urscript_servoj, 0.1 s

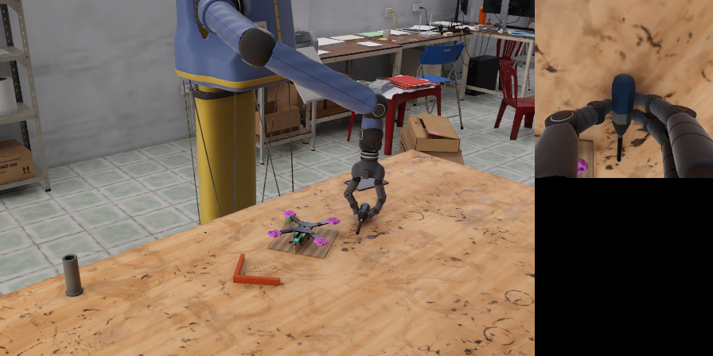R joints 86 27 -115 81 -66 -7 114, 855 -214 37, 6 -11 -99, 87 50 0, 28, tips 0 -28 177, 15 22 178, -15 22 178. Torso joints 802. Base. Camera 1926 -1694 893, -67 64 -38, 69 72 0
servoj([1.4932, 0.4747, -2.0042, 1.4059, -1.1482, -0.1280, 1.9979])
rq_move(208)
set_thumb([0.000, -0.028, 0.177])
set_index([0.015, 0.022, 0.178])
set_middle([-0.015, 0.022, 0.178])
set_torso([0.802])
set_base([0.000, 0.000, 0.0000])

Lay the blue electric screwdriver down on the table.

servoj([1.4888, 0.4827, -2.0061, 1.4277, -1.1336, -0.1674, 2.0202])
rq_move(233)
set_thumb([0.000, -0.004, 0.167])
set_index([0.015, 0.003, 0.171])
set_middle([-0.015, 0.004, 0.171])
